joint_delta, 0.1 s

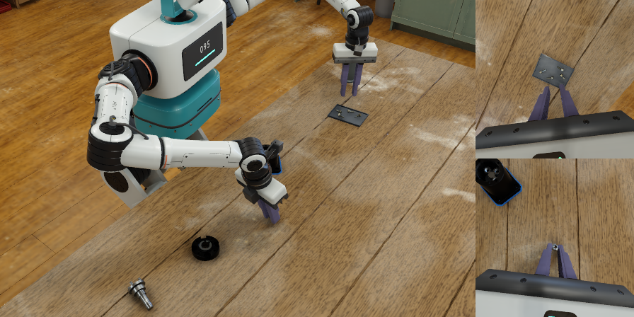R joints 105 56 -116 105 -76 59 -29, 474 -220 24, 10 29 -95, 95 -31 0, 16. L joints 119 60 -124 97 -77 80 -27, 466 360 73, 0 1 -100, -86 -50 -1, 26. Torso joints 241. Base. Camera 850 -1059 982, -38 67 -64, 87 49 0

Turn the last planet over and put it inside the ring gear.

R477534508506514461461493 B500500500
